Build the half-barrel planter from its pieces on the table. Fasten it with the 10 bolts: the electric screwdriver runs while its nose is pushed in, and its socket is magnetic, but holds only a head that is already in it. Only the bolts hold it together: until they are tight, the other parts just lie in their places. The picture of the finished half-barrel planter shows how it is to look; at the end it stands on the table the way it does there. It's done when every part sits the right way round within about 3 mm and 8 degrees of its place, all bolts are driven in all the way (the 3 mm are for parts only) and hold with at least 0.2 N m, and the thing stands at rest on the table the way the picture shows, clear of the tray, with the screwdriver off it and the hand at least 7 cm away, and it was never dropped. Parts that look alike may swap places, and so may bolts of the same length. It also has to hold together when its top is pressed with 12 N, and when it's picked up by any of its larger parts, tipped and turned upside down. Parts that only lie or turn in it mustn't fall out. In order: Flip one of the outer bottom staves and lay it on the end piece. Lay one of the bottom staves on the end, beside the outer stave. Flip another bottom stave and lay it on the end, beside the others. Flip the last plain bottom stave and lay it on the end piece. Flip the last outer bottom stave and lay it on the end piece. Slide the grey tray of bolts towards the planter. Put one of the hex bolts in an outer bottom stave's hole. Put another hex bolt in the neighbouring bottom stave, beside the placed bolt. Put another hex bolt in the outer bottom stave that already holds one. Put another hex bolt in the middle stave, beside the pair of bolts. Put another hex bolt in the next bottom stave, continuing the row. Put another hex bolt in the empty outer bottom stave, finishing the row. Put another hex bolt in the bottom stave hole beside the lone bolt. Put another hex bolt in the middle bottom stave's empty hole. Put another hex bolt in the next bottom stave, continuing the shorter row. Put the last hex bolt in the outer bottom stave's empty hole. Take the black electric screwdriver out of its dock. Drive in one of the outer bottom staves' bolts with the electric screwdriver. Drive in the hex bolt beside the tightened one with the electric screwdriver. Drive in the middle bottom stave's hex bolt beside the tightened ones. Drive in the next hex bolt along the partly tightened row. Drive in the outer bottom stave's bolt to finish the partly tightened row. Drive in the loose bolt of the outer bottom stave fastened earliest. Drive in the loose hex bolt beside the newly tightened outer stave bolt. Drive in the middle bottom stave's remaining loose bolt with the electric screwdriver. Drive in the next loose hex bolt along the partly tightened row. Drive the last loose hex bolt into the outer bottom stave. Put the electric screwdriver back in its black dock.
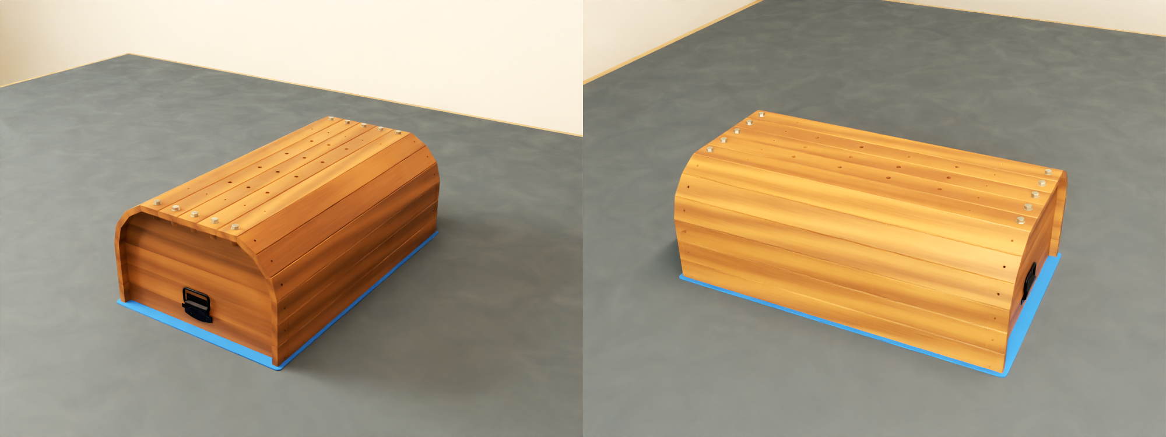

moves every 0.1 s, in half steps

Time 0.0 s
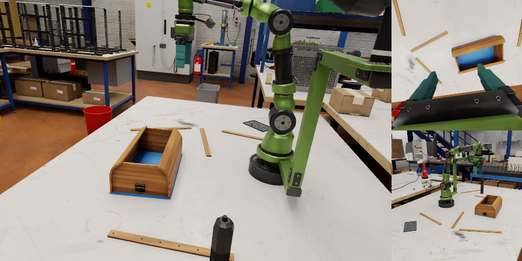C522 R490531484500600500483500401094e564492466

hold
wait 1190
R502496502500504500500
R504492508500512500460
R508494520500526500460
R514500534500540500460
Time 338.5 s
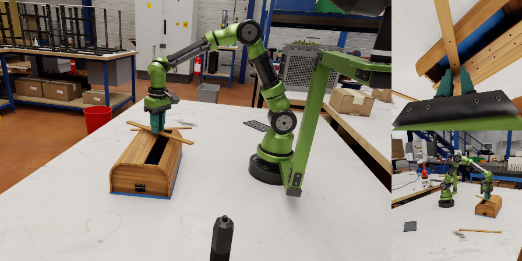C522 R470590471500600500442500419020e540500467

R504488472500556500500
R506492466500564500500
R508496460500568500500
R508498460500568500500
R508502460500568500500
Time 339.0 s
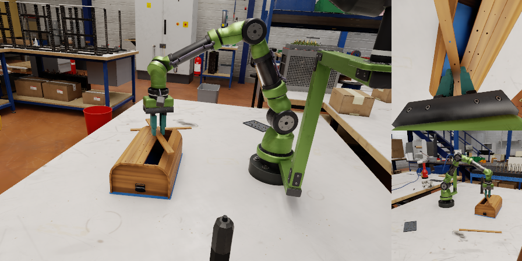C522 R472589461500600500405500467020e542499461

R506506464500564500500
R506512472500554500500
R504514482500540500500
R502512490500524500500
R500508494498512500500
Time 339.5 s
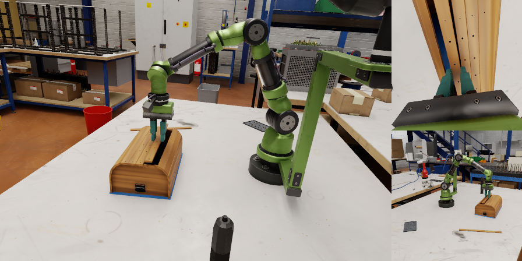C522 R473592455500600500400500506020e542499458

hold
hold
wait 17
R500502500
R500504500
R500508500
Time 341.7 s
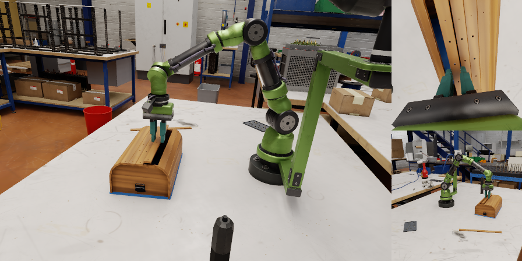C522 R473592455500600500400500507020e542499458

R500508500
R498508500
hold
R498502500
R498500500
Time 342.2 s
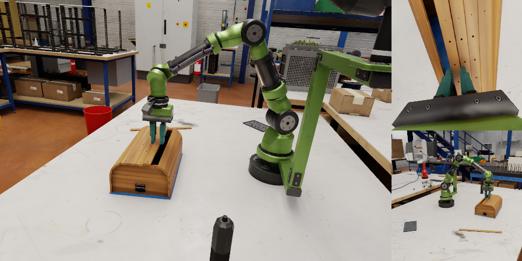C522 R472594455500600500400500507020e541500458

R498500500502500500514
R498500500502500500507
R498500500500500500500
hold
hold
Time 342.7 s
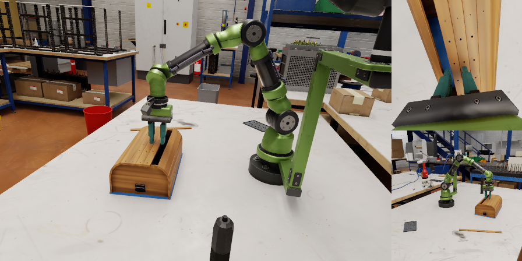C522 R472594455500600500400500507027e541500457

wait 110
R500492500
R500480504500504500500
R496466514500510500500
R490458528500520500517
R484460550500532500500
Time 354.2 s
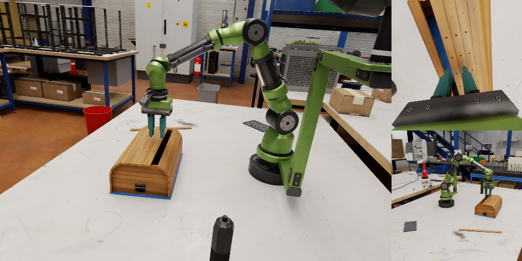C522 R471587458500600500401500515027e542499458

R478466570500540500500
R474480586500540500500
R472492596500538500500
R474504602500536500500
R478510604500532500500
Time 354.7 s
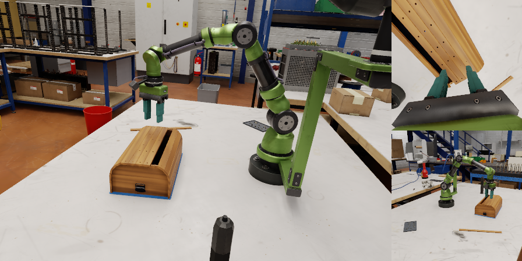C522 R464583482501600500413501549044e536502464

R482514604500530500500
R486516602500528502500
R490518602502528502500
R492518602502528500500
R494522604500528500500
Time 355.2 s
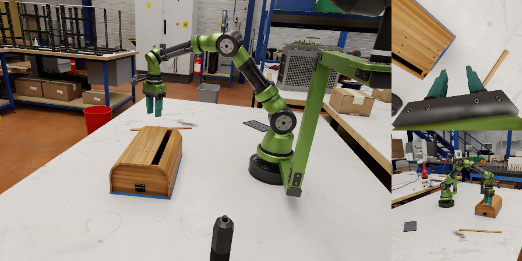C522 R461587510501600500430500571044e527510474

R498526604500526500500
R502530602502528500500
R504534600502530502500
R506538600500530502500
R508544594500532500500
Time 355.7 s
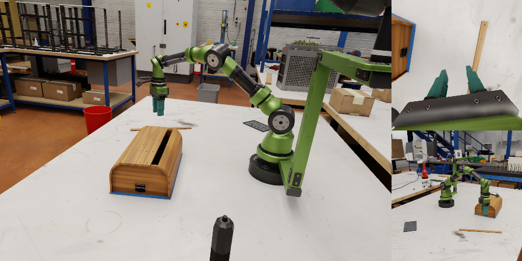C522 R462596538500600500452501588044e520524489

R510556584502532500500
R508564570502528502500
R506564552500520502500
R504556534500514500500
R500540516
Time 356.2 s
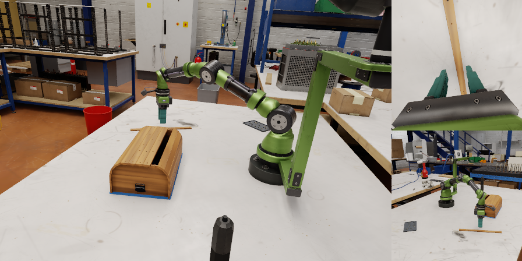C522 R464612555501600499474501596044e517539501

R500524506
hold
hold
hold
hold
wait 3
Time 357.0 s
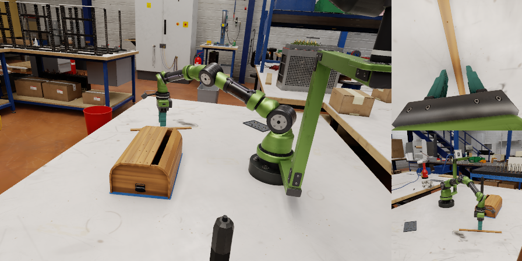C522 R464615556501600500474500597044e517540502

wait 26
R500504500500500500497
R498512500500500500496
R498522500500500500509
R498530500
R498528500
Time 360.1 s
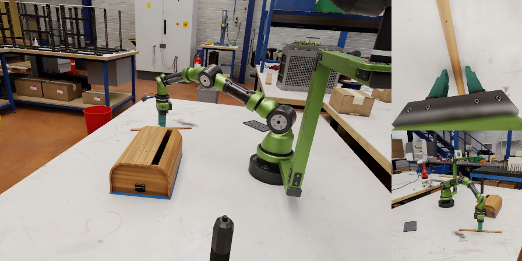C522 R463619556501600500474500597043e516543502

R500518502500500500497
R500508502
hold
R500502500500500500509
R500500500500500500497
hold
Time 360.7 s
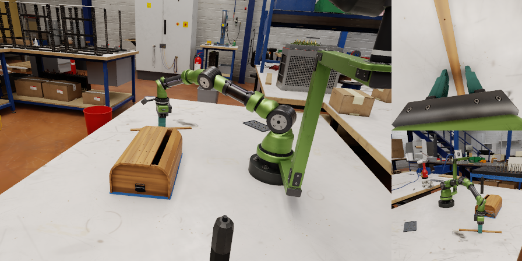C522 R463622556501600500474500597040e516544502

hold
R500500500500500500509
R500500500500500500497
hold
hold
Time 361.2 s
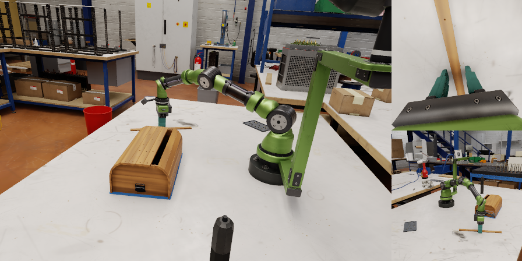C522 R463622556501600500474500597040e516544502

hold
R500500500500500500497
hold
R500500500500500500497
hold
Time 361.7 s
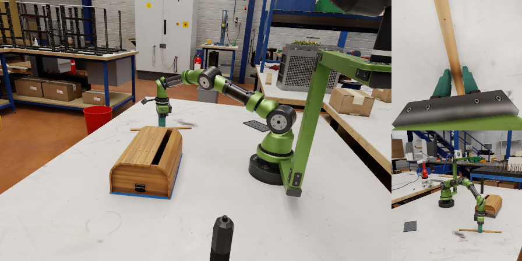C522 R463622556501600500474500597029e516544502

R500500500500500500497
hold
R500500500500500500497
hold
R500500500500500500497
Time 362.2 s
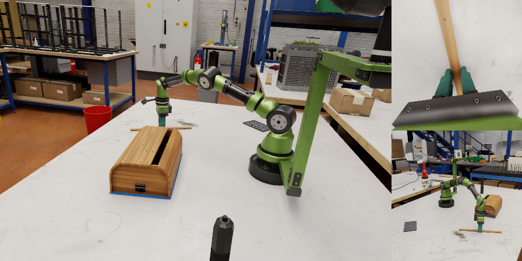C522 R463622556501600500474500597023e516544502

hold
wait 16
R500498500
R500492500
R500480498500498500500
R498462494500492500500
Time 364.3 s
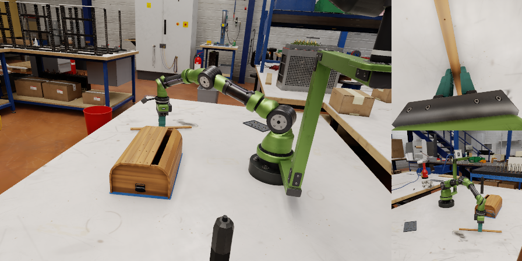C522 R463620556501600500474500596021e516543502

R496446486500482500500
R494434470500466500500
R492426454500454500500
R490428438500448500500
R488436424500444500500e520438460
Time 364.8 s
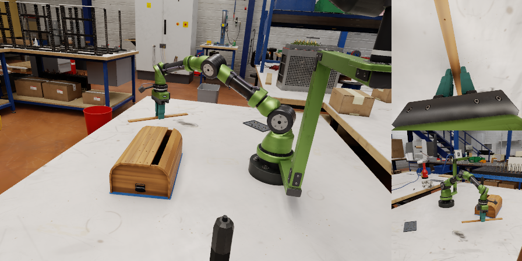C522 R461602546500600500443500582021e518530495

R490444414500444500500
R494450408500446498500
R496456402500448498500
R498460402498450500500
R500466400498450500500
